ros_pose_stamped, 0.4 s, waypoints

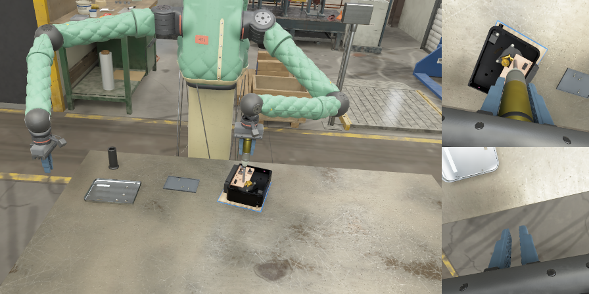R 826 -576 171, 0 0 -100, 100 0 0, 14. L 700 190 233, 0 0 -100, 0 -100 0, 34. Base. Camera 2036 101 1041, -86 -1 -51, -4 100 5
right_pose: {position: {x: 0.8264, y: -0.5757, z: 0.1708}, orientation: {x: -0.708, y: -0.706, z: 0.000, w: 0.002}}
right_gripper: {position: 0.0140}
left_pose: {position: {x: 0.6997, y: 0.1901, z: 0.2329}, orientation: {x: 1.000, y: -0.002, z: -0.002, w: 0.001}}
left_gripper: {position: 0.0338}
base: {forward: 0.0000, left: 0.0000, turn_left: 0.000}

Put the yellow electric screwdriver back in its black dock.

right_pose: {position: {x: 0.8264, y: -0.5752, z: 0.1707}, orientation: {x: -0.708, y: -0.707, z: -0.002, w: 0.004}}
left_pose: {position: {x: 0.6993, y: 0.1887, z: 0.2303}, orientation: {x: 1.000, y: -0.001, z: -0.003, w: -0.001}}
left_gripper: {position: 0.0011}
base: {forward: 0.0000, left: 0.0002, turn_left: -0.001}
